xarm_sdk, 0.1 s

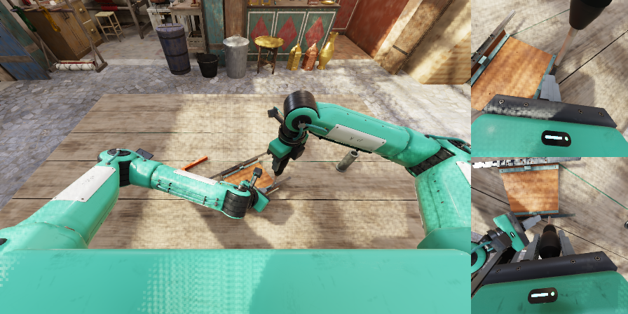R 443 -149 203, 1 0 -100, 59 -81 1, 38. L 419 -110 50, 50 -51 -70, -71 -70 0, 0. Base. Head 0 52. Camera 130 -1 643, 61 0 -79, 0 -100 0
right.set_servo_cartesian([442.9, -148.8, 202.7, 179.6, -0.1, 36.0])
right.set_gripper_position(290)
left.set_servo_cartesian([419.0, -109.6, 50.4, 179.7, -45.6, -45.2])
left.set_gripper_position(0)
base.move(0.0, 0.0, 0.0)
head.move(0.0, 52.0)

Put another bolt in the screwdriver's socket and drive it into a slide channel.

right.set_servo_cartesian([444.0, -147.5, 230.8, 179.7, -0.1, 36.0])
right.set_gripper_position(215)
left.set_servo_cartesian([419.0, -110.2, 51.6, 180.0, -45.2, -45.3])
base.move(0.0, 0.2, 0.0)
head.move(0.1, 52.0)
